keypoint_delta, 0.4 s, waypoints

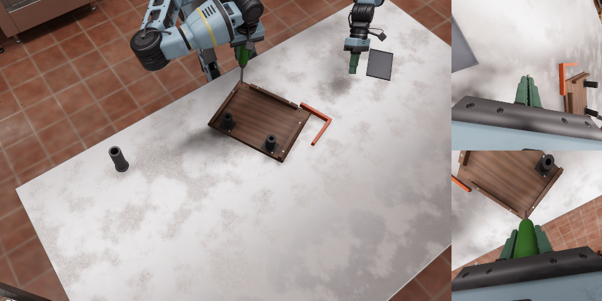R 67 974 906, -2 100 3, -95 -1 -31, 33. L 496 1138 980, -6 75 -66, -71 -49 -50, 2. Base. Camera 1961, 1 88 48, 100 -1 0

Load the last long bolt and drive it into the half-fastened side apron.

R585472514470500490534501505 L449526504445437471444433449 B500500500
